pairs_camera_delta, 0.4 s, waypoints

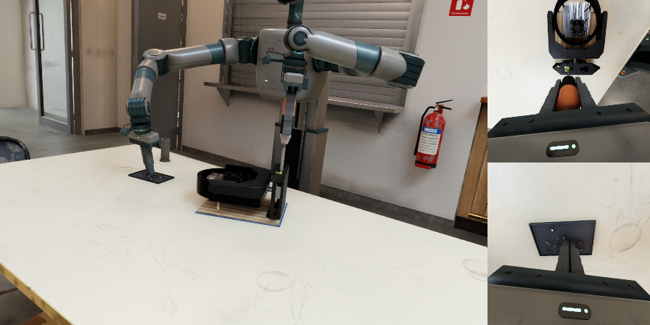R -363 36 1525, 7 91 42, -77 -22 60, 2. L 127 -97 1163, -9 96 27, 7 -26 96, 35. Base. Camera 475, 8 -96 -26

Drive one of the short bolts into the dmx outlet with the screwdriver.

R: position x=+0 y=+0 z=+0 grip=-1 | L: position x=+0 y=+2 z=+0 rotation rx=+0.1 ry=+0.0 rz=+0.1 grip=-10 | base forward=+0 left=+0 turn_left=+0.0
